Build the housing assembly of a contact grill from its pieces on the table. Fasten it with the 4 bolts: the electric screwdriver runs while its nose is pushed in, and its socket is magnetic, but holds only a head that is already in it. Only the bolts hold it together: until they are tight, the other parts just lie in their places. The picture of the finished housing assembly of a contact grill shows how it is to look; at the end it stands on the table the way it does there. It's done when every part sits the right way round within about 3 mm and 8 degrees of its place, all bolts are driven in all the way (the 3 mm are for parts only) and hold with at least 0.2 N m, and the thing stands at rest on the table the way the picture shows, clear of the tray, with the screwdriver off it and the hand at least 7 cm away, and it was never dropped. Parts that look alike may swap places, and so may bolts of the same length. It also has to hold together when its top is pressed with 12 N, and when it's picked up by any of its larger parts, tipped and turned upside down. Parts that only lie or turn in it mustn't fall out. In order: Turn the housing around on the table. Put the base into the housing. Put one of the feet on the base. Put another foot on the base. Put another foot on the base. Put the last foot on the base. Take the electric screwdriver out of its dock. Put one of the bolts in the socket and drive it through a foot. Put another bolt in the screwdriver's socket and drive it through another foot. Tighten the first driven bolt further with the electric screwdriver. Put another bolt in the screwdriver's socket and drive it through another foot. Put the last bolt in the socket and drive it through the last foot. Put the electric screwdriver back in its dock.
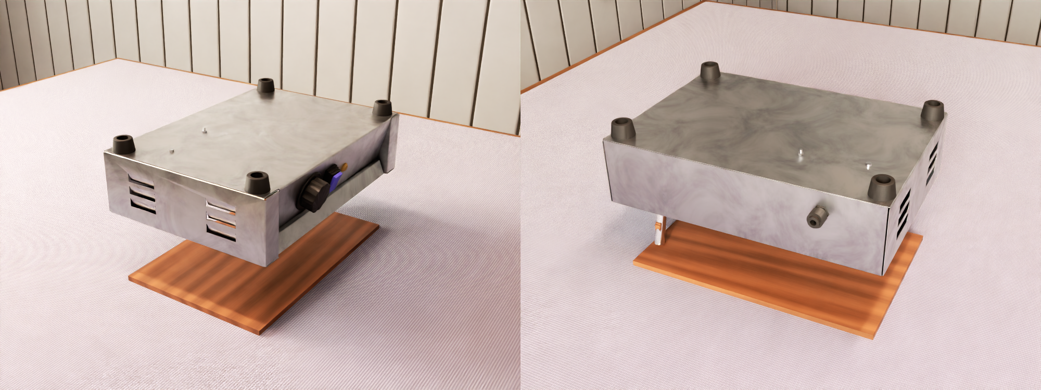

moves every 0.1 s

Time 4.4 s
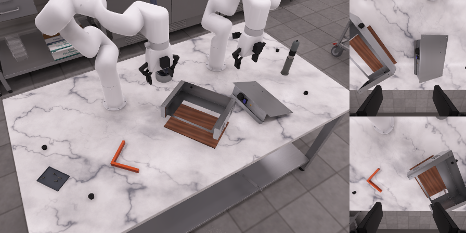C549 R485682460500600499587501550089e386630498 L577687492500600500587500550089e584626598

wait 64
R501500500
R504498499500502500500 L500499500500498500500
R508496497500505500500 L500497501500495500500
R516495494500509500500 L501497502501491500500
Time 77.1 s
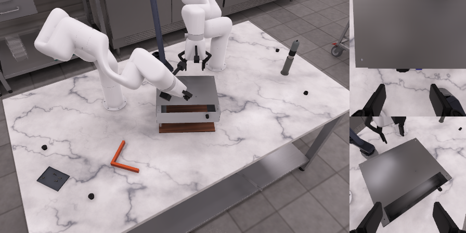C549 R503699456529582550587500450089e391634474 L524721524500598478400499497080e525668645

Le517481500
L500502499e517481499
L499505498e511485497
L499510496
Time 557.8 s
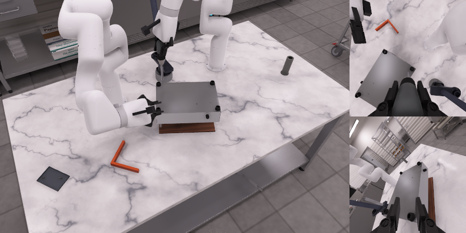C549 R482700437578528556527566430030e423624489 L483671493476596484446500584036e556622592

R492503525489500487500 L488506511501515500500
R490503527488499488500 L492504508500511500500
R489504530488498489500e467500524 L494502505500507500500
R488503531487498489500 L496501502500504501500
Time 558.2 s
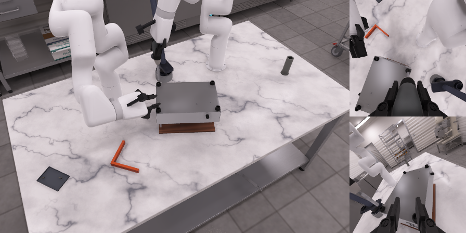C549 R479702447582522553537550422030e411623497 L479674496474596489460500592036e556622591

R488504535486497490500 L499500501500502500500
R488504538486496491500
R488504540486496492500
R488505543486494492500
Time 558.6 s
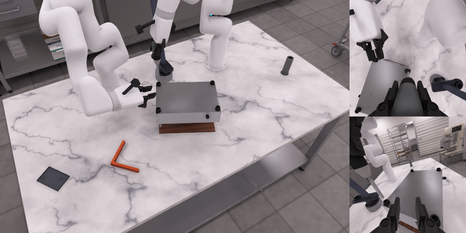C549 R474703463583520553547526416030e395626512 L478674497474596489463500593036e556622590

R489506545487492492500
R491507544489491493500
R494507536493491494500
R496506527496492495500
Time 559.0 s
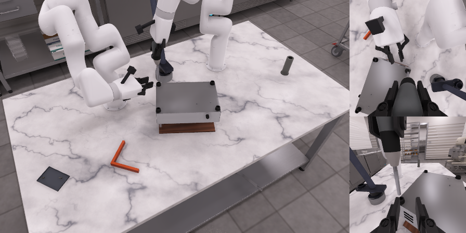C549 R469706483578519559560504420030e386633526 L478674497474596489463500593036e556622590

R497503517498494496500
R498500508500496498500
R499500504
hold
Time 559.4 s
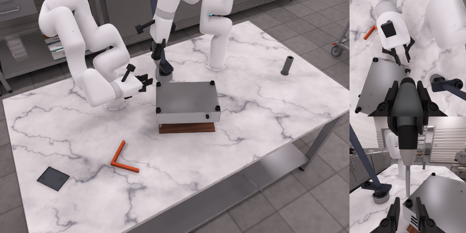C549 R468707488575517563564500423030e386633526 L478674497474596489463500593036e556622590

hold
hold
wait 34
L500501499
L499503498
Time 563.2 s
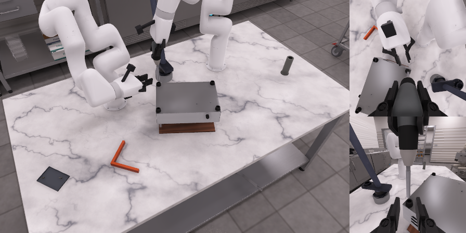C549 R468707488575517564564500424030e386633526 L478675496474596489463500593036e556622590

L499504498
L499503499
L500503499
L501504498
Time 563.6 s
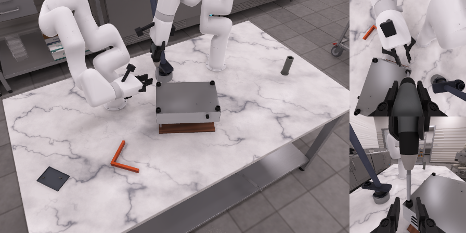C549 R468707488575517564564500424030e386633526 L478677496474596489463500593036e556622590

L501504498
L501504499
L500503500
L500501500
